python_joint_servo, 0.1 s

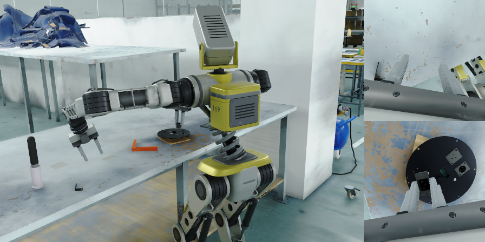R joints 66 19 -64 80 -114 96 -71, 509 -72 99, 3 10 -100, 84 54 8, 21. L joints 70 102 -87 102 -69 75 -16, 285 472 103, 0 -33 -94, -16 -93 32, 58. Torso joints 373. Base. Camera -1167 860 649, 84 -47 -27, -50 -87 -3
right.servo_j([1.143, 0.340, -1.110, 1.391, -1.993, 1.683, -1.236])
right.gripper.move(0.021)
left.servo_j([1.218, 1.786, -1.510, 1.772, -1.200, 1.301, -0.275])
left.gripper.move(0.058)
torso.move(0.373)
base.move(0.000, 0.000, 0.000)

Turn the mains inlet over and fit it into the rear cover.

right.servo_j([1.209, 0.308, -1.227, 1.333, -2.024, 1.728, -1.514])
right.gripper.move(0.000)
left.servo_j([1.207, 1.859, -1.529, 1.791, -1.353, 1.267, -0.376])
